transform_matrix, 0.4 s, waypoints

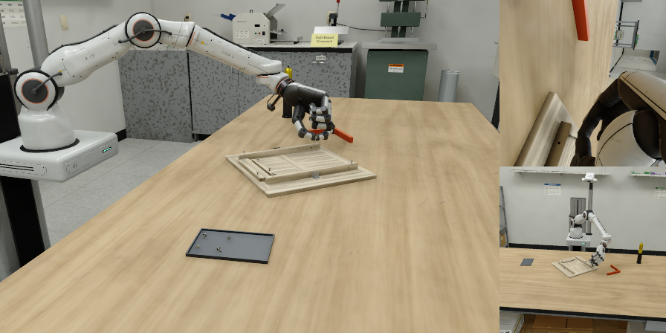R 865 200 807, 24 -76 -60, 94 33 -4, 0, tips 24 59 154, 27 75 156, 9 62 99, -14 58 88, -30 57 80. Base. Camera 1032 -1024 1167, -28 90 -34, 96 29 -1
matrix: -0.234 0.942 0.241 0.865 0.557 0.333 -0.761 0.200 -0.797 -0.044 -0.603 0.807; gripper: 0.000; thumb: 0.024 0.059 0.154; index: 0.027 0.075 0.156; middle: 0.009 0.062 0.099; ring: -0.014 0.058 0.088; little: -0.030 0.057 0.080
base: 0.000 0.000 0.000

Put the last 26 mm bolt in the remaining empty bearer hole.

matrix: -0.235 0.942 0.241 0.865 0.557 0.333 -0.761 0.199 -0.797 -0.044 -0.603 0.805; thumb: 0.025 0.061 0.153; index: 0.027 0.073 0.155; middle: 0.009 0.062 0.098; little: -0.030 0.057 0.079
